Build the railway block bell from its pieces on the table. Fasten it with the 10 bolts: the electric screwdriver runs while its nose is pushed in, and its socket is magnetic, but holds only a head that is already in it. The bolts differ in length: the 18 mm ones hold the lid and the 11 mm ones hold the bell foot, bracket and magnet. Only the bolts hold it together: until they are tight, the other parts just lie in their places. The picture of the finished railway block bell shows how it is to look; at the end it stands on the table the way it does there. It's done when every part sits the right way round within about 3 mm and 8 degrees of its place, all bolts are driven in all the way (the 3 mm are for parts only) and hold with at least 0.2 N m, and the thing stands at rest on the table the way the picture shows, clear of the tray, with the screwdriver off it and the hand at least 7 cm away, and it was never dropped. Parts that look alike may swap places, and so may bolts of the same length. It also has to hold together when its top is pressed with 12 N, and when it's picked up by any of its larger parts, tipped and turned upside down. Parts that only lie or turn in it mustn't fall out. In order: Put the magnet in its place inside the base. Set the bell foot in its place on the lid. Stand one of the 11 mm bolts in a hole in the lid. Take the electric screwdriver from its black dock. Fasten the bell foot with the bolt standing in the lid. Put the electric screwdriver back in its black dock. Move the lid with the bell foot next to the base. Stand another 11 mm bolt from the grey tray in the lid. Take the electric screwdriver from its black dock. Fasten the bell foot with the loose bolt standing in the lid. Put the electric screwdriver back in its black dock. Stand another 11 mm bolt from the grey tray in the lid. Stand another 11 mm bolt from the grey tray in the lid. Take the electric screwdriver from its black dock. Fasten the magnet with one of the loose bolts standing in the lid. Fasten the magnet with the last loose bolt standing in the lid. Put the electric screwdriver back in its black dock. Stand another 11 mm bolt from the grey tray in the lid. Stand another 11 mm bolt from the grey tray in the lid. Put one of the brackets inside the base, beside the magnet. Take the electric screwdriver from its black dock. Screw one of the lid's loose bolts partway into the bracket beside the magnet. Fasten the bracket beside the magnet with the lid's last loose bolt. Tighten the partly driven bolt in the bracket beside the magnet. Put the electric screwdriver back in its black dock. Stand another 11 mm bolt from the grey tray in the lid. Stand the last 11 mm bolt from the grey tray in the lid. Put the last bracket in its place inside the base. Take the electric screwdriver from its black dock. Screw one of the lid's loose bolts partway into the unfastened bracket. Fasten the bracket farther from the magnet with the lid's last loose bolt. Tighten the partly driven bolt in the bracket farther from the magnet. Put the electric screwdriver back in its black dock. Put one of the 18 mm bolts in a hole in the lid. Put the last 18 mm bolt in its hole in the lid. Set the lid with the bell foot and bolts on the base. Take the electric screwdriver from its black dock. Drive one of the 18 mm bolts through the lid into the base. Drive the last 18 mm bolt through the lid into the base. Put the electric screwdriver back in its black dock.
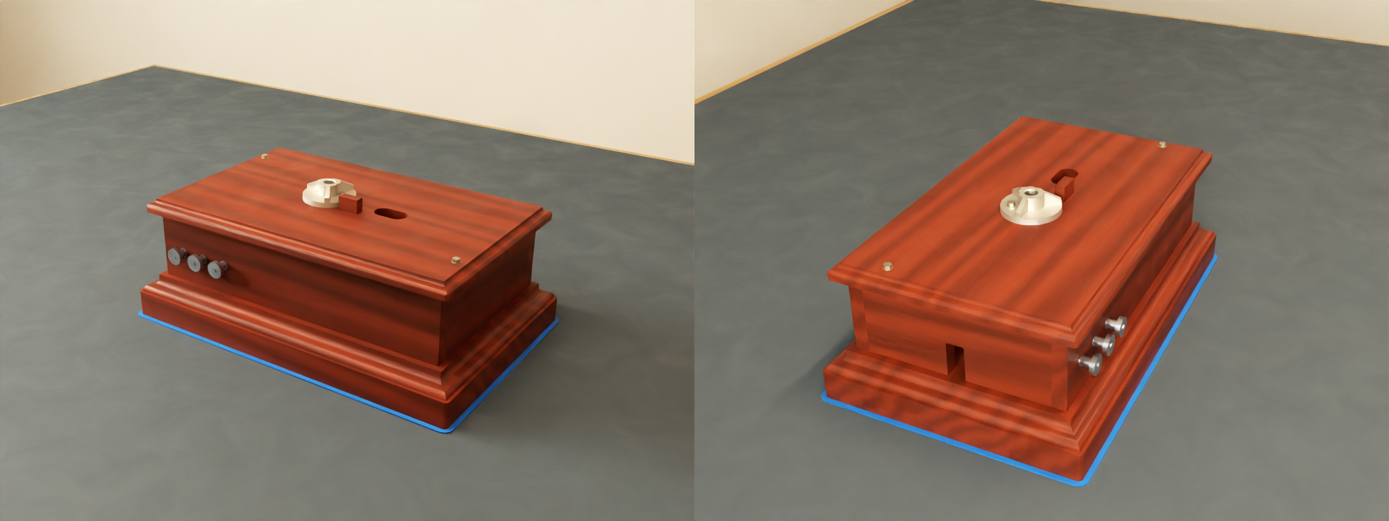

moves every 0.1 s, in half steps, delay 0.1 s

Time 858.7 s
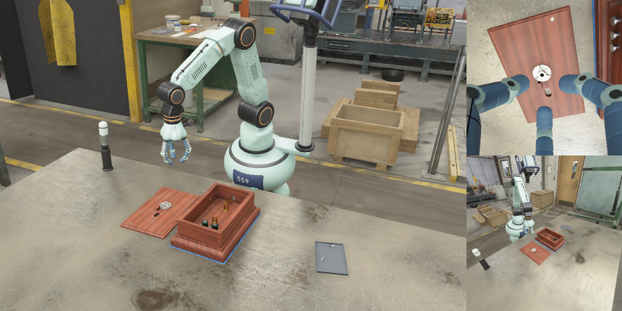C527 R443675599501600501532501405039t500472647i524514646m477514647e505572644

R421484562501520502500t500498500i501501500m498501500
R425482560501520502500t500493500i506503500m494504500
R422480559501522502500t500498500i502501500m499501500
R422480559501522502500t500493500i507503500m494504500
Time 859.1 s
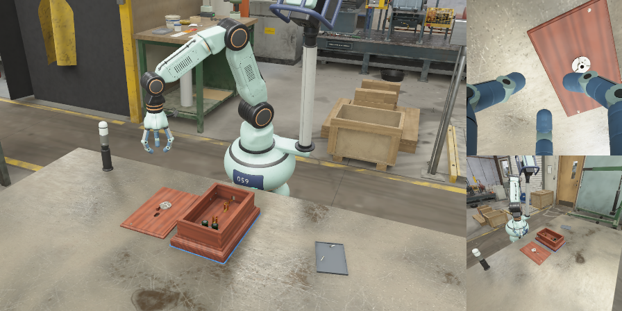C527 R428671611501600501518501402048t500468647i527516646m473516647e498574646

R421480560500524500500t500499500i502501500m498501500
R419480561500524500500t500495500i505503500m494503500
R416482560501522502500
R420484558501520502500
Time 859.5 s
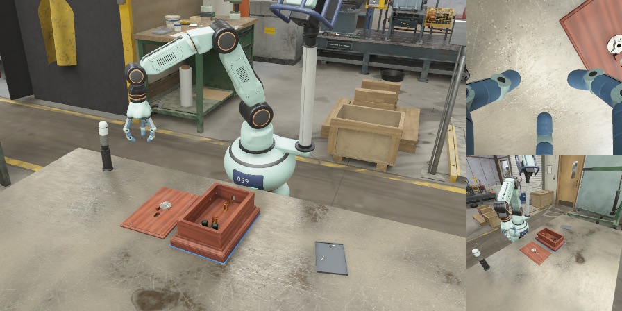C527 R410667624501600500501500400057t500463647i532518647m468518647e487578648

R421484562501522502500
R421484565501522502500
R422482564500520500500
R425482560500520500500
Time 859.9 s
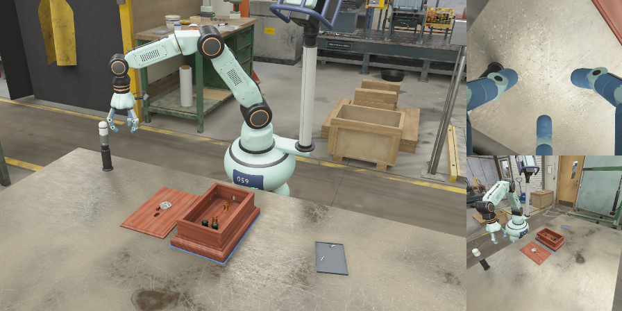C527 R392663638501600500484500401062t500461647i534519647m466520647e474584652

R422482559501520502500
R426484557501518502500
R429488556501516502500
R437492548500514500500
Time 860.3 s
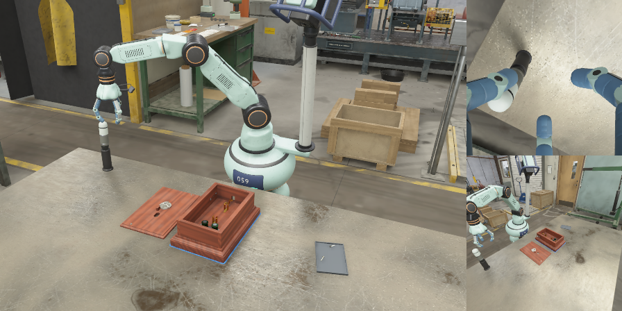C527 R376659652501600500470500405062t500461647i534519647m466520647e460595658

R446496539500512500500
R459502530501510502500
R476508519501508502500
R488508508
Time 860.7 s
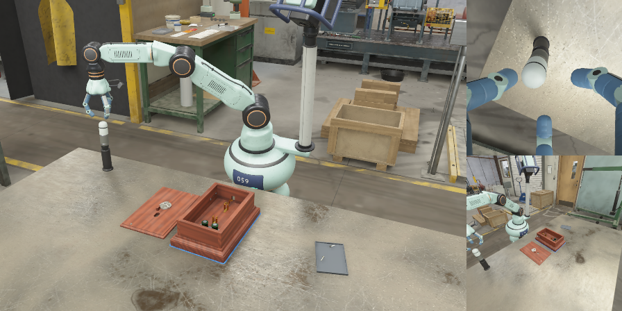C527 R365659660501600500461501408062t500461647i534519647m466520647e451606663

R495504503500502500500
hold
hold
hold
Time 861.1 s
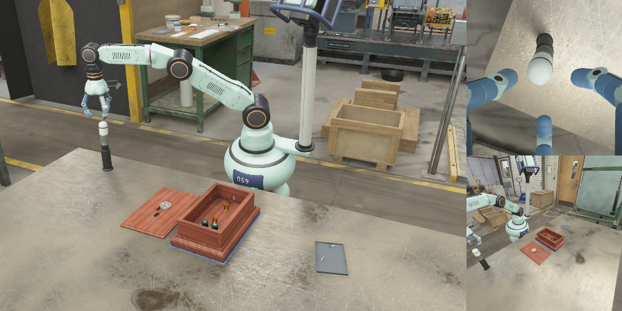C527 R364659660501600500461501408062t500461647i534519647m466520647e450607663

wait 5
R500508504498500501500
R500518509495500503500
R499532512493500504500
R498548510491500504500
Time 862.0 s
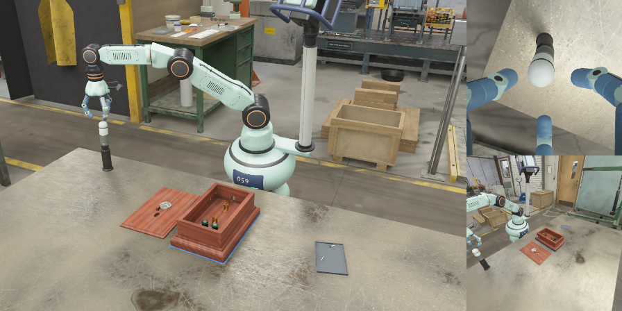C527 R364662661500600498461498408062t500461647i534519647m466520647e451605664

R498562505493500504500
R498572501
R498572496
R497568495
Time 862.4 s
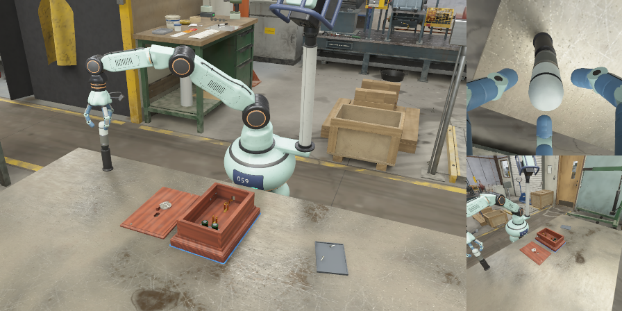C527 R364676662498600494461493408062t500461647i534519647m466520647e451605664

R498558496
R500550496
R500538496
R499526498
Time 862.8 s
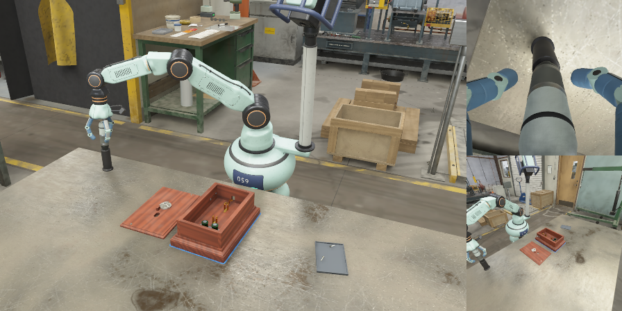C527 R363690661498600494461493408062t500461647i534519647m466520647e449608663

R499514498
hold
R500500500
hold
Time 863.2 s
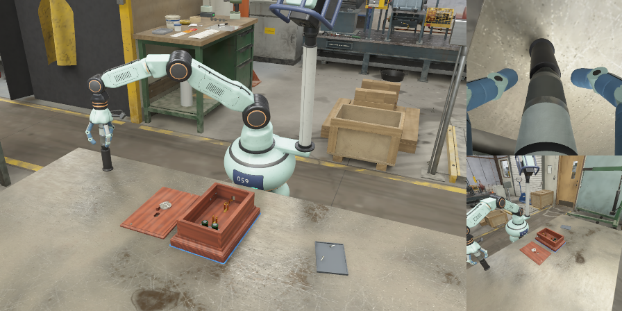C527 R363691661498600494461493408062t500461647i534519647m466520647e449608663

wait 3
R500502500
R500504500
R500504500
R500504500
Rt500501500i499499500m501499500
R500504500t500503499i497498499m504498499
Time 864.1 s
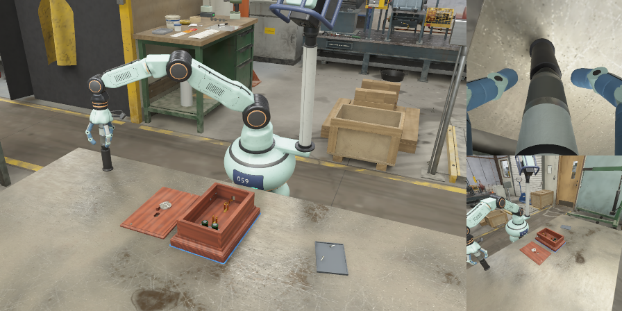C527 R363692661498600494461493408062t500461647i534519647m466520647e449608663

Rt500511497i487492496m513492496
Rt500519494i477487491m523487491
Rt500523492i473484488m527484487
Rt500494503i506503503m493504503
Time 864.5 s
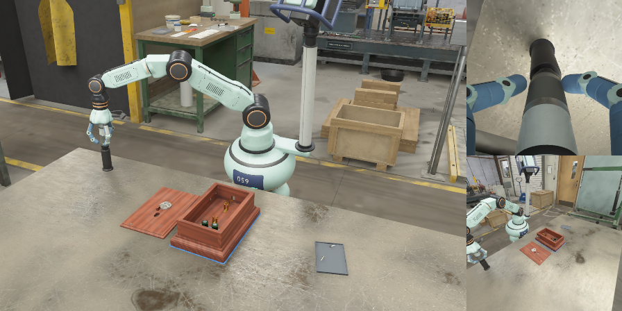C527 R363692661498600494461493408031t500476643i523513643m483510641e449608663

Rt500489504i508505504m486508506
Rt500487504i509506503m484510506
Rt500497502i503502502m496503503
Rt500504499i495497499m504498499
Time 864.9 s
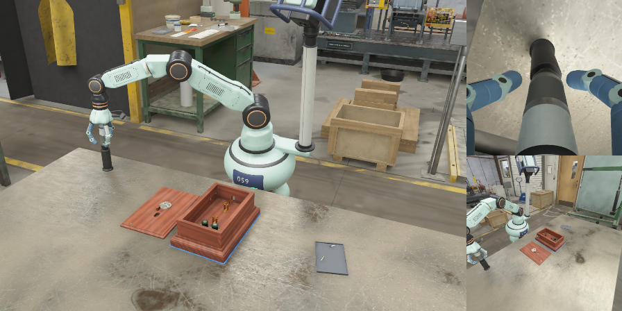C527 R363692661498600494461493408055t500464647i531518647m469518647e449608663

Rt500514496i484491495m516490495
Rt500520492i475485488m525486488
Rt500519493i476486488m524486488
R498502501i477487488m516491492
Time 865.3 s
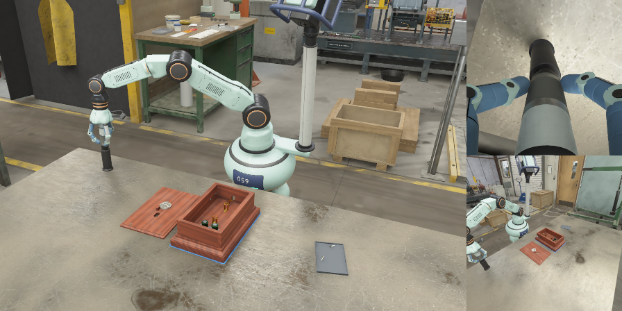C527 R363692661498600494461493408030t500477644i523513645m484509643e449608663

Rt500515494i475485486m517491491
Rt500515493
R498504501
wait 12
R500502500
R500492500
R500478500
R500456500i476484486
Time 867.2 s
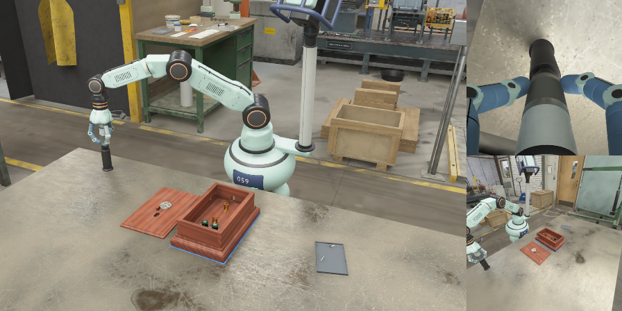C527 R363690661498600494461493408030t500476644i522513645m483509643e449608663

R501436502i477484486m518492490
R500422500
R499416498
R500412500
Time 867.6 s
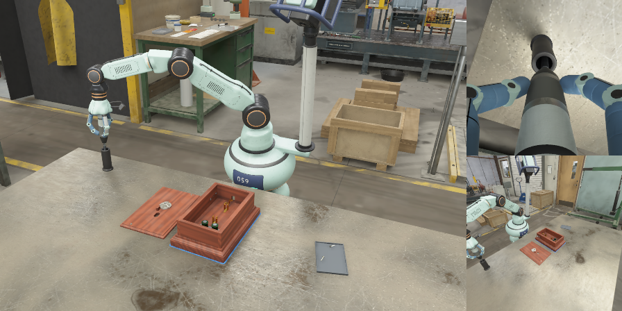C527 R363677661497600494461493408030t500476644i522513645m483509643e451604663

R506418499
R533442481500492500500
R563470461500484500500
R580492451502482499500i477484486
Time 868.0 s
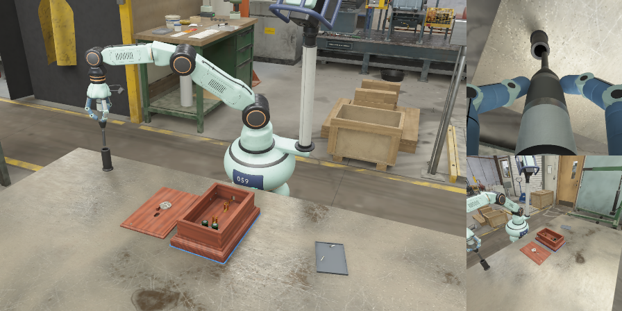C527 R368662658498600494465493407030t500476644i522513645m483509643e459596661

R587506450503482501500
R588512451503482501500
R587512450504482498500
R585514446503480496500
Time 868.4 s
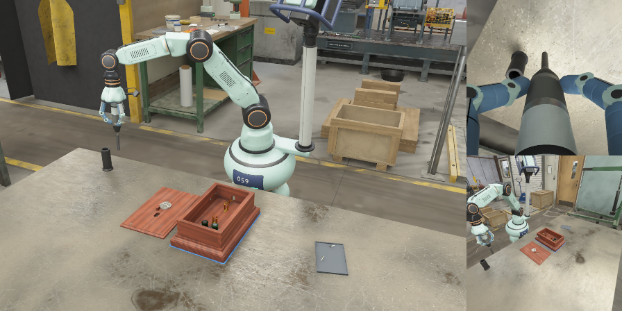C527 R387664647497600495478495403030t500476644i522513645m484509643e475583654

R585514446502480499500
R586514448502480499500i477483486
R585512451502480499500m518492490
R584514449501480497500
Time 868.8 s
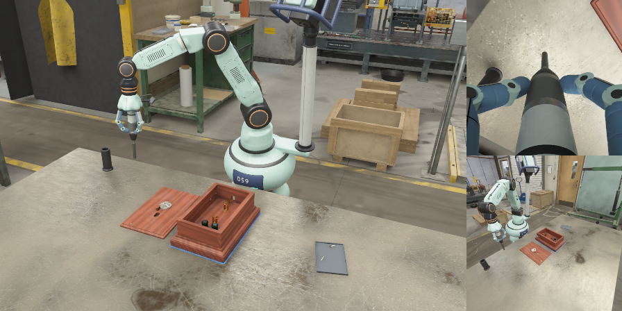C527 R406668635498600497493496400030t500476644i522513645m484509643e490576650

R584514449501478497500
R585514451502478499500
R588514451502480499500
R588514451501480497500
